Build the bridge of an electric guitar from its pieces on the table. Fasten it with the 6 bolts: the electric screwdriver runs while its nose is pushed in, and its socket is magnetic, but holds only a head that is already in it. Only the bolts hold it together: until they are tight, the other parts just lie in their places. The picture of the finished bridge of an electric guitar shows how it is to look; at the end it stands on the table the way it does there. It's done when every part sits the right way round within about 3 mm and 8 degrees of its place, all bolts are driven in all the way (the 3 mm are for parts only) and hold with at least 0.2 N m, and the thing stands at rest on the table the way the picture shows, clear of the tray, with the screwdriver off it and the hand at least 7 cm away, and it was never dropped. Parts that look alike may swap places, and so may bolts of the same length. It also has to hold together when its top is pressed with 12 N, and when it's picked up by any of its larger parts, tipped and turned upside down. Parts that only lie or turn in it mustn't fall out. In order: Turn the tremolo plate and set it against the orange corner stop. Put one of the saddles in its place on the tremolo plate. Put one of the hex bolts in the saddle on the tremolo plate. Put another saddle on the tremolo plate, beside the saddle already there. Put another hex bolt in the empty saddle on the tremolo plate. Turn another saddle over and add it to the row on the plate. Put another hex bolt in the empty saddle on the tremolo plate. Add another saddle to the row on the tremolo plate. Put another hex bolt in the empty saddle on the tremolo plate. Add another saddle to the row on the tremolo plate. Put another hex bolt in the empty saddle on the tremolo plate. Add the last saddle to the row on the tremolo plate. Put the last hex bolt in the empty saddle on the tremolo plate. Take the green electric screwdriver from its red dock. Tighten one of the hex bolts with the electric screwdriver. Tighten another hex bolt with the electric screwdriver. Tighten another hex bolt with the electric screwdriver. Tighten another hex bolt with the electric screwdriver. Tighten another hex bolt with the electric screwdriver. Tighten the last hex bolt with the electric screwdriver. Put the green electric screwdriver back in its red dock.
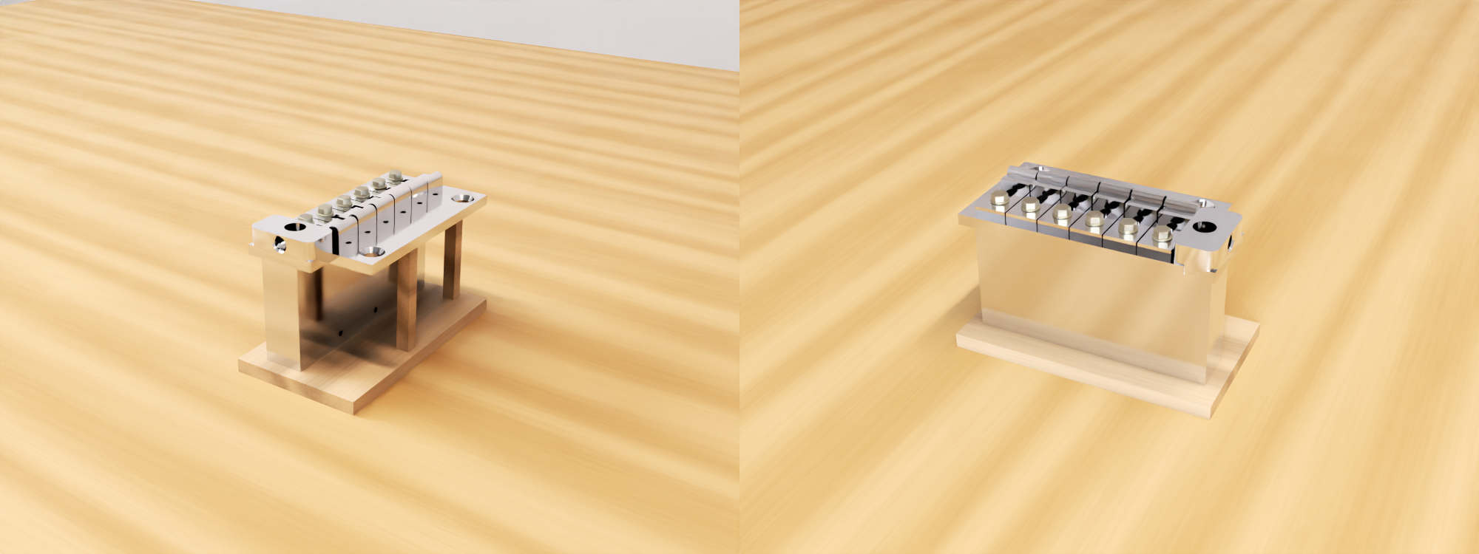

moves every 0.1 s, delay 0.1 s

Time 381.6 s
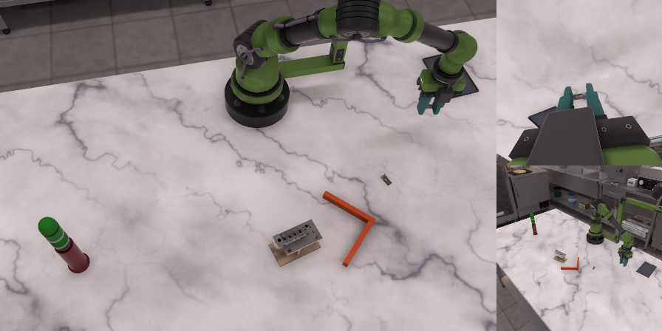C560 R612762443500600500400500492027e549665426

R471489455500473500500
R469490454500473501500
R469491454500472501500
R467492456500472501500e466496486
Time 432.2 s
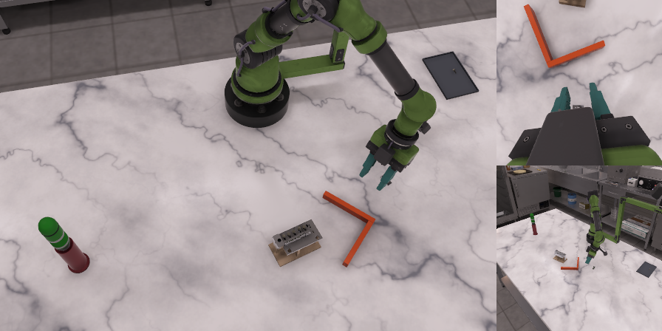C560 R572762393473593476431499572039e535655427

R503510499496509504500
R502505500498504502500
hold
R500500500
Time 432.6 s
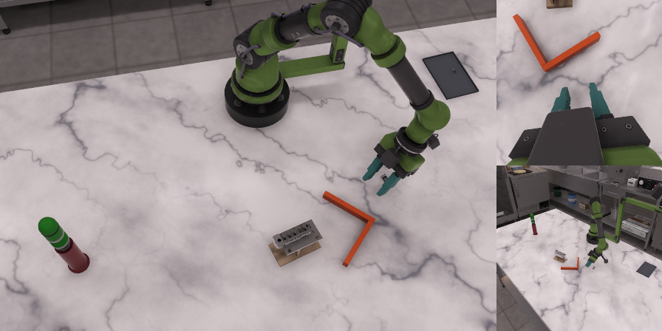C560 R574767393462589474442499582039e543661425

hold
hold
hold
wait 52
R501500501500500499500
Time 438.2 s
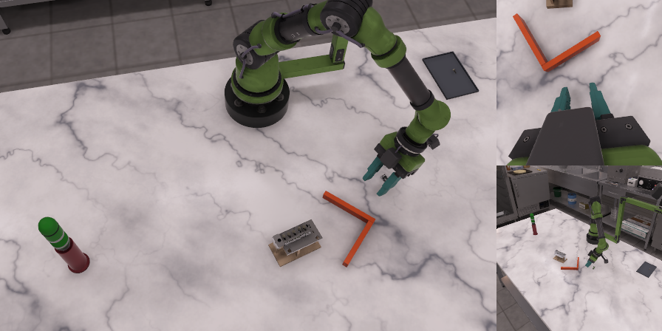C560 R574767393463589474442499582039e543661425

R503500501502500496500
R505500503505501493500
R507501505508501489500
R510503507511500485500
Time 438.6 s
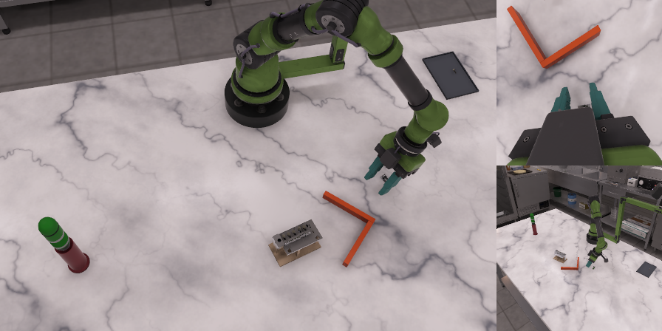C560 R576767394469593479443499582039e541660425

R511506509513500482500
R511507508512500483500
R509508506509500486500e482502485
R506509505506500491500
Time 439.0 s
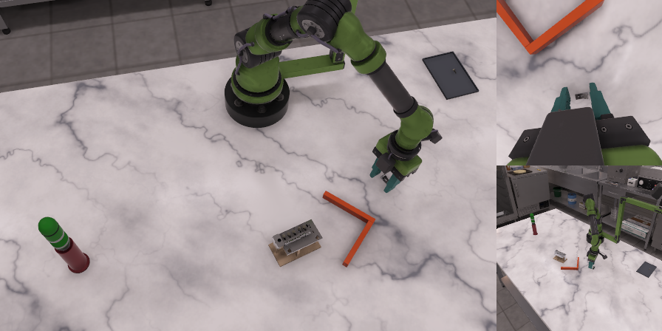C560 R580770397493600496442499582039e533659420

R504508502503500495500
R502507501
R500505501501500499500
R500503500500500500461
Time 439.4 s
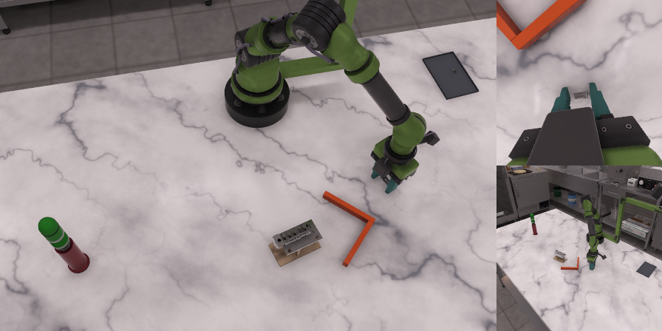C560 R582773398499600500442499582039e530660416

R500501500500500500500
hold
hold
hold
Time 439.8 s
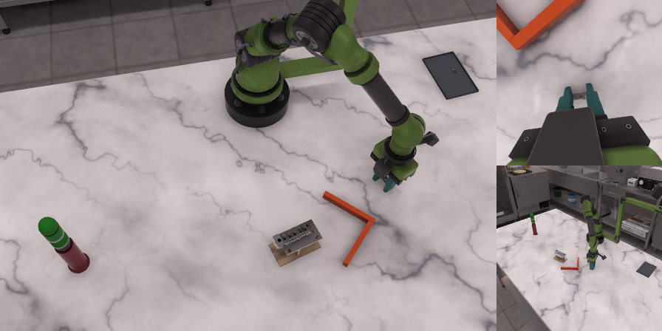C560 R582774398500600501442499582027e530661416

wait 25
R500498500
R500495500
R500489500500499500500
R499484499500497500500
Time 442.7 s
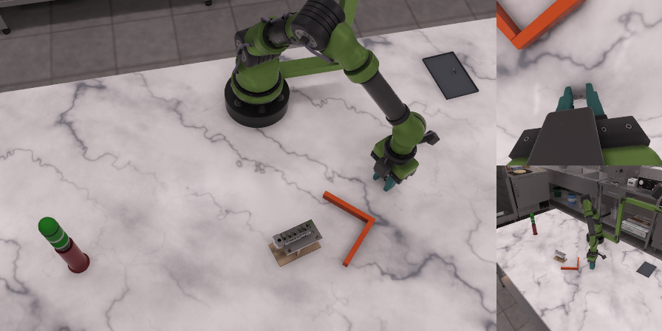C560 R582772398500600501442499582027e530660416

R496482497500492500500
R492482495500485500500
R487485492500477500500
R484489489500470500500
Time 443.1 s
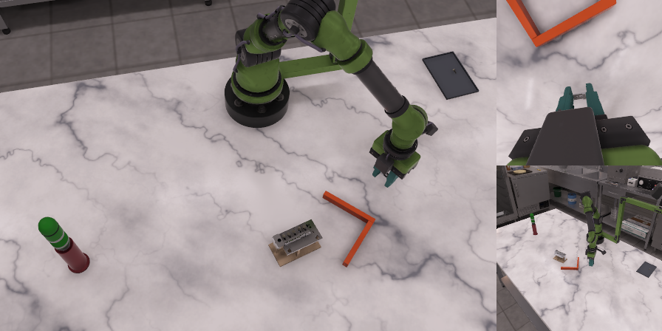C560 R579764397500600500429500571027e526657419

R482492486500465501500
R481492484500463501500e480500493
R480492484500462500500
R479493485500462500500
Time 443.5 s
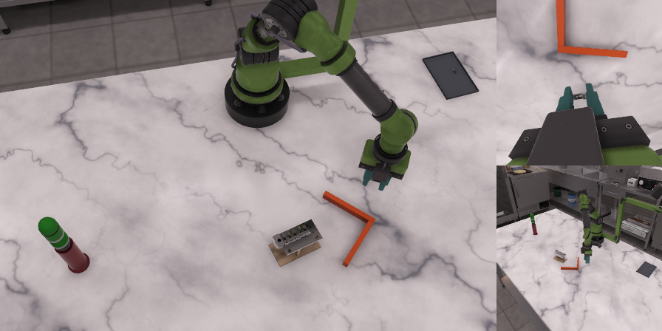C560 R571760390500600500403500526027e518655418

R480493486500462500500
R480493485500462500500
R480494485500462501500
R480495485500462501500e481503495
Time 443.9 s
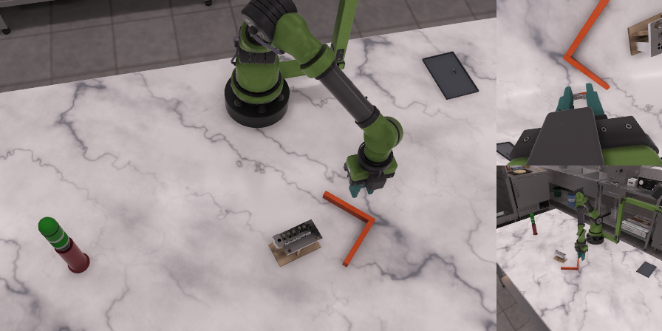C560 R563757384500600500405500469027e509655417

R481495485500462500500
R481495485500462500500
R481496485500462500500
R481496485500462500500
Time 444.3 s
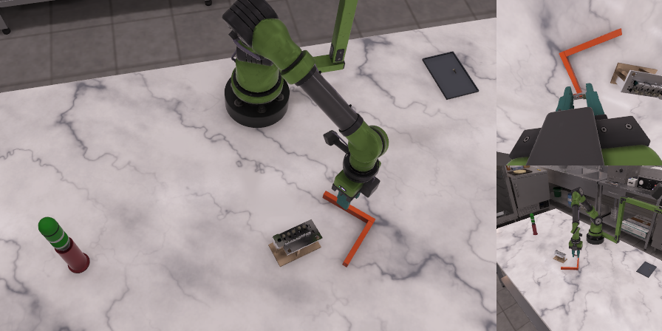C560 R554755377500600500437500423027e501656415

R481497485500462500500
R481498485500462501500e481508494
R480498485500462501500
R480498485500462500500
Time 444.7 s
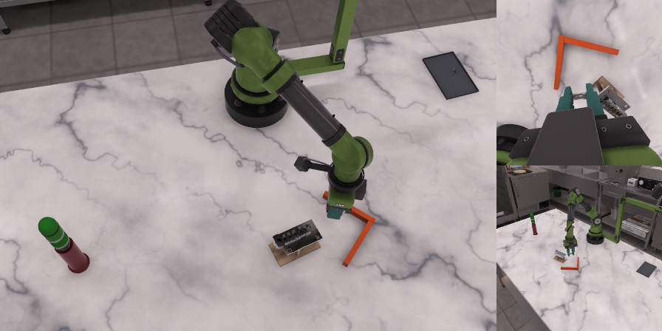C560 R546754371500600500488500401027e493659413

R483499486500466500500
R486499489500471500500
R490500493500479500500
R493500495499486500500
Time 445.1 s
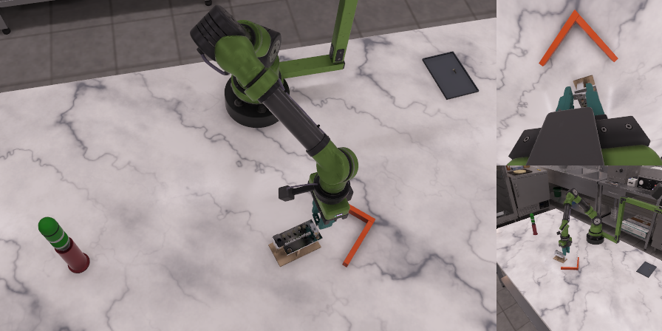C560 R539753365500600501535501406027e487662411

R497500498499493500500
R499500500500498500500
hold
R500500500500500500500
hold
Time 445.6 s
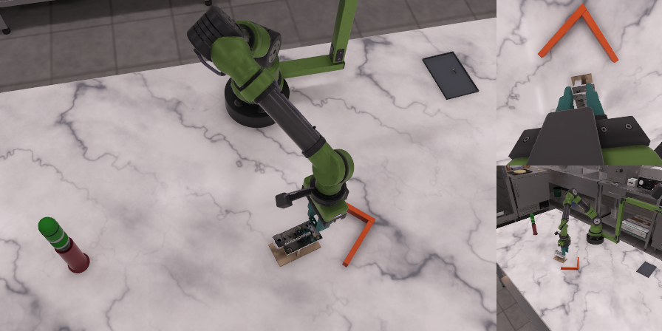C560 R538753364500600500544500410027e485662411

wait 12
R500502499
R499505499
R499508500
R499511501
R499510500
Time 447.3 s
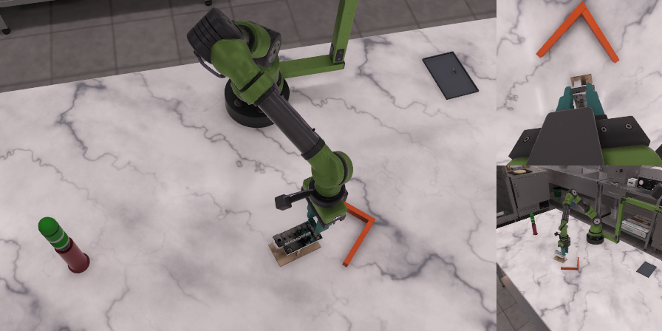C560 R538755364500600500544500410027e485663410

R500508500
R500505500
R499503500
R498501500
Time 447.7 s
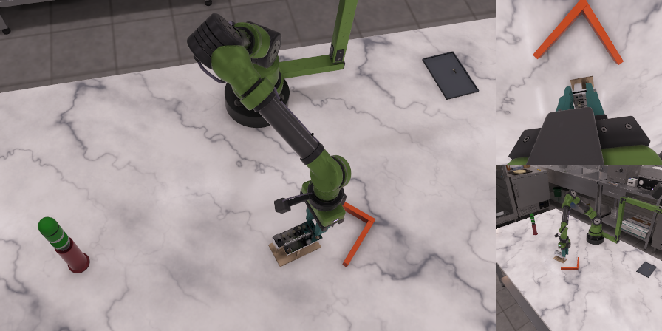C560 R537759364500600500544500410027e485664409

R498501499
hold
hold
hold
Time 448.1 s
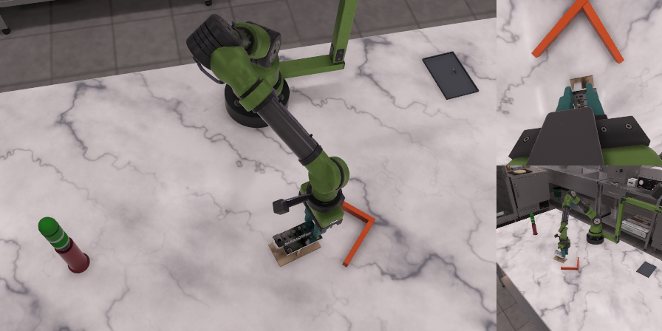C560 R537760364500600500544500410027e485665409

hold
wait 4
R500501500500500500514
R500501500500500500506
hold
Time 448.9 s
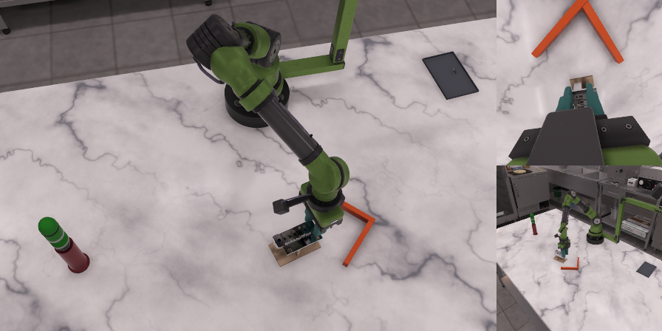C560 R537760364500600500544500410027e485665409

hold
hold
R500500500
hold
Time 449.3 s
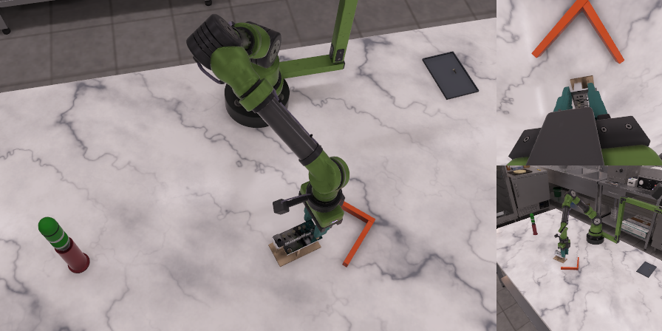C560 R537760364500600500544500410033e485665409

hold
R500499500
R500497500
R499493500e497500502
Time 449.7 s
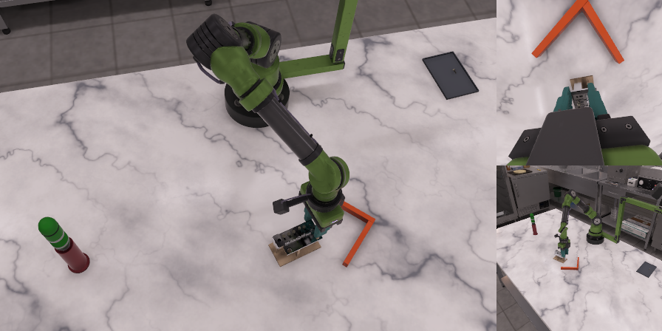C560 R537759364500600500544500410033e485664409

R498490499
R495489497
R492489495
R491490495
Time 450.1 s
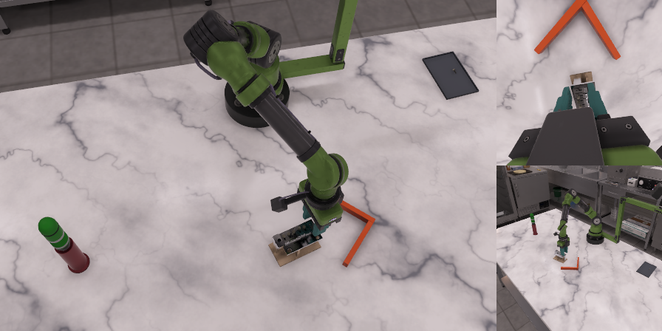C560 R535755363500600500544500410033e484664410

R492493496
R495497498
hold
R499500500
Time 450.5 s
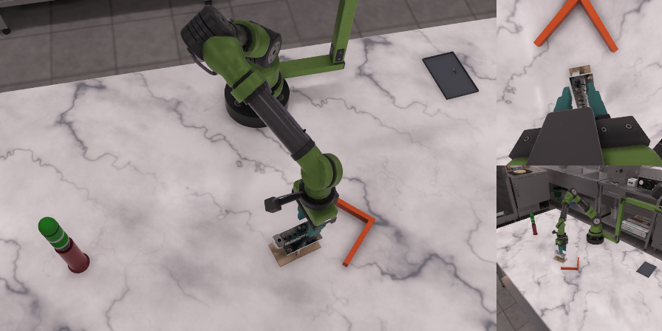C560 R532753362501600500544500410033e483663412

hold
hold
hold
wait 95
R502500501
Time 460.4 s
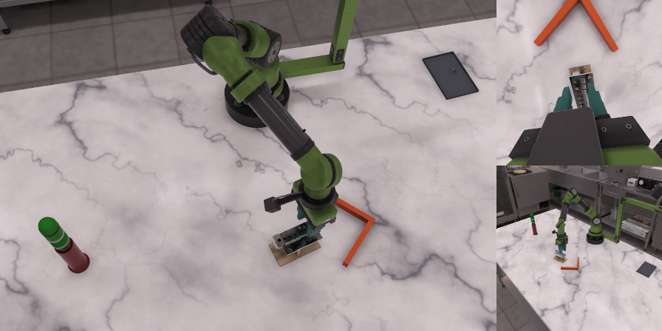C560 R532753362500600500544500410033e483663412

R507499505500502500500
R513499510500504500500
R521499518500507500500
R529498524500511500493
